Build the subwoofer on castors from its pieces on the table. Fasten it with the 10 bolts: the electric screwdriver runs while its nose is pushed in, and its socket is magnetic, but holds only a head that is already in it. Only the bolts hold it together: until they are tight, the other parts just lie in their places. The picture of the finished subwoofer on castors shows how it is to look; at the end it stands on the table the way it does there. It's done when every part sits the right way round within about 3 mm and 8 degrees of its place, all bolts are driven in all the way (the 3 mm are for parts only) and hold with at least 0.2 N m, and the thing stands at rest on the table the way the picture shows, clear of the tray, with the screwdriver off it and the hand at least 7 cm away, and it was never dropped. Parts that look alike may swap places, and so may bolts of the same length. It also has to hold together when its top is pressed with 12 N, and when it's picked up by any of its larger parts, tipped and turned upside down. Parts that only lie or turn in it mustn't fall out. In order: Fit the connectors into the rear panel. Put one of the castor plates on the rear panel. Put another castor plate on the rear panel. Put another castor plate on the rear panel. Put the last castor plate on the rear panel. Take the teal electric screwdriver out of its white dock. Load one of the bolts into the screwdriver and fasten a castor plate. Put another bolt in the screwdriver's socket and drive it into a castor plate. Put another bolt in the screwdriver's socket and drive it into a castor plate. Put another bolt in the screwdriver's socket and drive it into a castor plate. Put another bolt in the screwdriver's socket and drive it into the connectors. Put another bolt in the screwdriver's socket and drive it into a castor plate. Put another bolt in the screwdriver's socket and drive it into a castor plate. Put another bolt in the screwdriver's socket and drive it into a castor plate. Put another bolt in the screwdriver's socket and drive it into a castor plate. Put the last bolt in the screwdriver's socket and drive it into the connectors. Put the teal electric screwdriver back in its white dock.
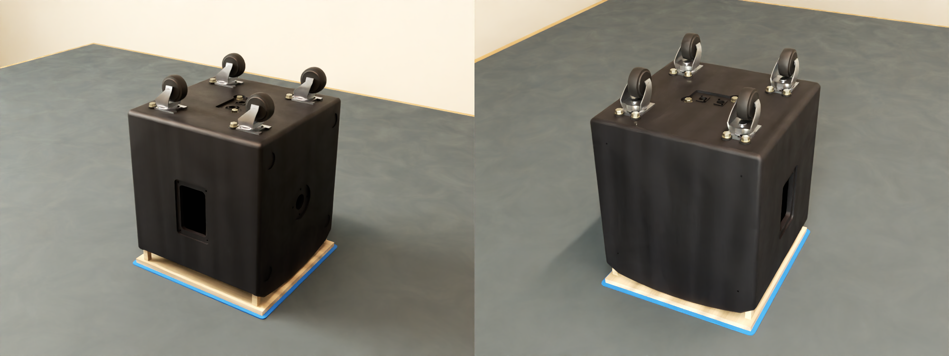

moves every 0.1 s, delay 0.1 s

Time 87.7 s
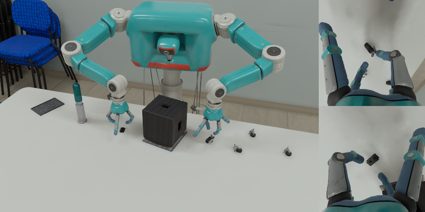C533 R453720555500600500599500487047t500469611i596500609m500530611r404500609e397647596 L558713532501600500447500585030t500522623i595500610m500479623r405500610e621640562

hold
hold
hold
hold
hold
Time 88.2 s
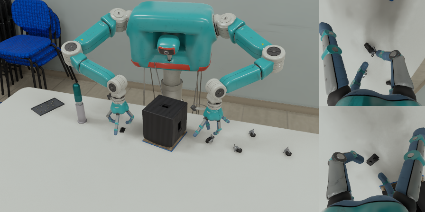C533 R453720555500600500599500487047t500469611i596500609m500530611r404500609e397647596 L558713532501600500447500585030t500522623i595500610m500479623r405500610e621640562

hold
hold
hold
hold
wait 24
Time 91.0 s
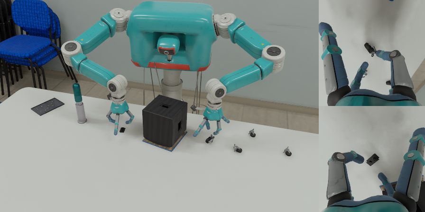C533 R453720555500600500599500487047t500469611i596500609m500530611r404500609e397647596 L558713532501600500447500585030t500522623i595500610m500479623r405500610e621640562

hold
hold
hold
hold
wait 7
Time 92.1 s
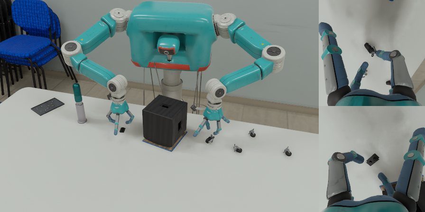C533 R453720555500600500599500487047t500469611i596500609m500530611r404500609e397647596 L558713532501600500447500585030t500522623i595500610m500479623r405500610e621640562

hold
hold
R500501501
R499505501500500501500
R499510500500500502500
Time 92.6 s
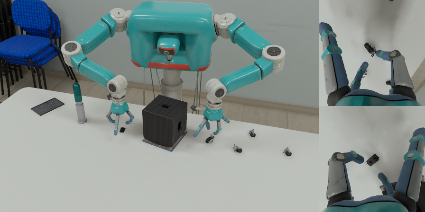C533 R453721555499600500599501487047t500469611i596500609m500530611r404500609e397648596 L558713532501600500447500585030t500522623i595500610m500479623r405500610e621640562

R498515499500501502500
R498514500500501502500
R500510501
R501504501
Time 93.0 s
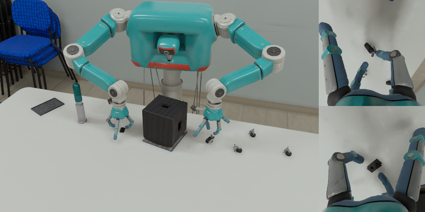C533 R452727554497600500599503486047t500469611i596500609m500530611r404500609e399651596 L558713532501600500447500585030t500522623i595500610m500479623r405500610e621640562

hold
hold
hold
hold
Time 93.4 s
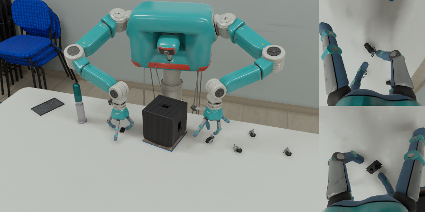C533 R452728555497600500599503486047t500469611i596500609m500530611r404500609e399651596 L558713532501600500447500585030t500522623i595500610m500479623r405500610e621640562

hold
hold
hold
R500499500
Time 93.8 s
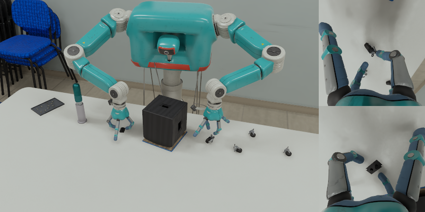C533 R452728555497600500599503486047t500469611i596500609m500530611r404500609e399651596 L558713532501600500447500585030t500522623i595500610m500479623r405500610e621640562

R500502500
R500504501
R500504501
R500504501
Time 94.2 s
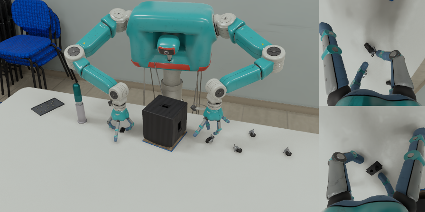C533 R452730554497600500599503486047t500469611i596500609m500530611r404500609e400652596 L558713532501600500447500585030t500522623i595500610m500479623r405500610e621640562

hold
R500498501m500501501
hold
Rm500502501
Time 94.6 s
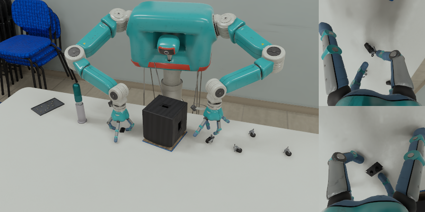C533 R452730554497600500599503486047t500469611i596500609m500529611r404500609e400653596 L558713532501600500447500585030t500522623i595500610m500479623r405500610e621640562

hold
Rm500502501
hold
hold
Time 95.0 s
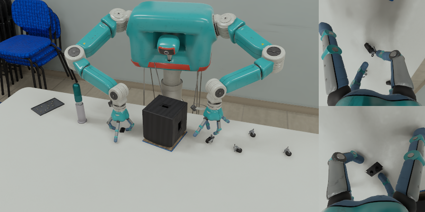C533 R452730554497600500599503486047t500469611i596500609m500530611r404500609e400653596 L558713532501600500447500585030t500522623i595500610m500479623r405500610e621640562

Rm500502502
hold
hold
R497499502
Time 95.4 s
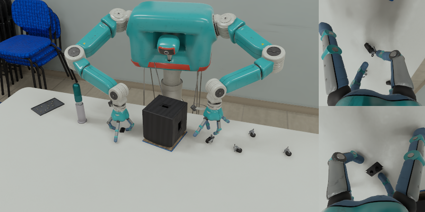C533 R452730554497600500599503486047t500469611i596500609m500529611r404500609e400653596 L558713532501600500447500585030t500522623i595500610m500479623r405500610e621640562

R493499502
R490499503m500502501
R489497503
R490494503
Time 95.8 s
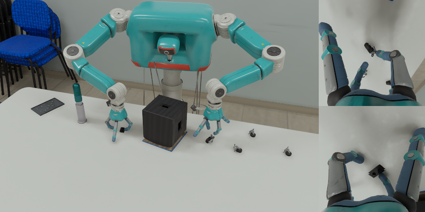C533 R449729555497600500599503486050t500469611i596500609m500533612r404500609e397652598 L558713532501600500447500585030t500522623i595500610m500479623r405500610e621640562

R491490502m500499500
R492489501m500498499
R491490501
R489492502
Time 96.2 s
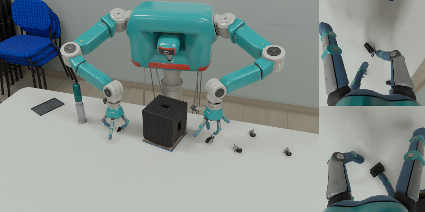C533 R444726556497600500599503486048t500469611i596500609m500531612r404500609e394649600 L558713532501600500447500585030t500522623i595500610m500479623r405500610e621640562

R489494503
R488496503m500499500
R488498502
R489497502m500499500
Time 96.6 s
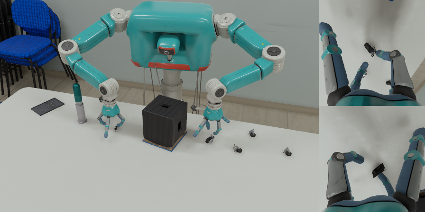C533 R440725556497600500599503486048t500469611i596500609m500530611r404500609e391648602 L558713532501600500447500585030t500522623i595500610m500479623r405500610e621640562

R492493501500497500500
R498490500500487500500
R503490500500476500500
R505493500501468499500
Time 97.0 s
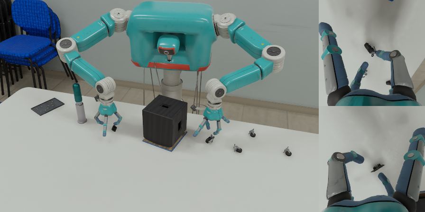C533 R438722556497600500600503505047t500469611i596500609m500530611r404500609e389645603 L558713532501600500447500585030t500522623i595500610m500479623r405500610e621640562

R506495500501463499500
R506496500500461499500
R506496500500461499500e503492494
R506495499501461499500
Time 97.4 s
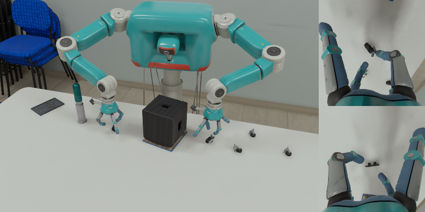C533 R441721556498600499581502558047t500469611i596500609m500530611r404500609e390643601 L558713532501600500447500585030t500522623i595500610m500479623r405500610e621640562

R506496499501461499500
R506496500500461499500
R506496500500462499500
R505496500500468499500
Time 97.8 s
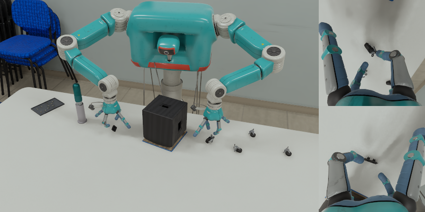C533 R444720556500600500536500593047t500469611i596500609m500530611r404500609e391640599 L558713532501600500447500585030t500522623i595500610m500479623r405500610e621640562

R503497500500476500500
R502498500499486500500
hold
hold
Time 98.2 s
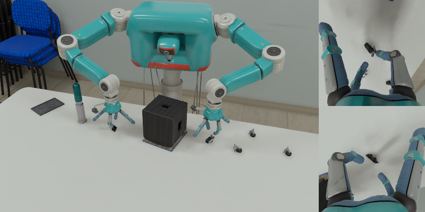C533 R445719555500600499513501599047t500469611i596500609m500530611r404500609e392640598 L558713532501600500447500585030t500522623i595500610m500479623r405500610e621640562

hold
hold
hold
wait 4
R500498501
